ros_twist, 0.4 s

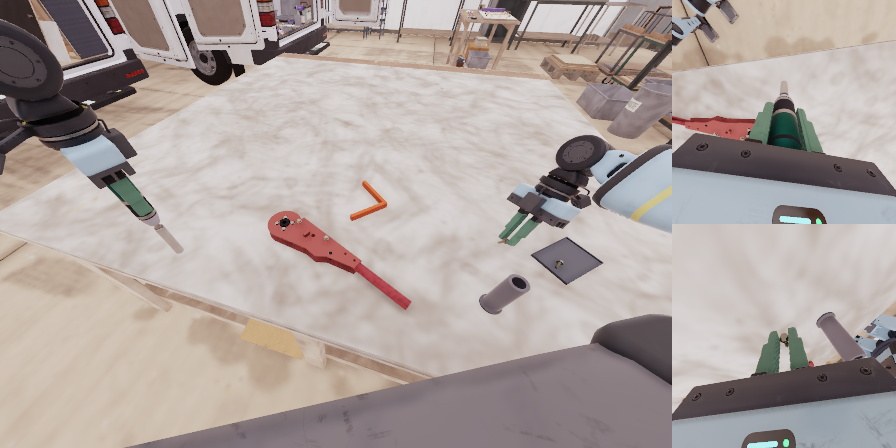R 454 -487 83, -21 38 -90, -98 -10 19, 13. L 541 279 247, 0 0 -100, 74 68 0, 30. Base. Head -10 49. Camera 201 -14 518, 64 -11 -76, -17 -98 0

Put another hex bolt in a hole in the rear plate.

right_twist: {linear: {x: 0.031, y: 0.199, z: 0.004}, angular: {x: -0.02, y: 0.77, z: -1.14}}
right_gripper: {position: 0.000}
left_twist: {linear: {x: 0.000, y: 0.000, z: 0.000}, angular: {x: 0.00, y: 0.00, z: 0.00}}
left_gripper: {position: 0.000}
cmd_vel: {linear: {x: 0.000, y: 0.000}, angular: {z: 0.000}}
head: {pan: 0.00, tilt: 0.00}
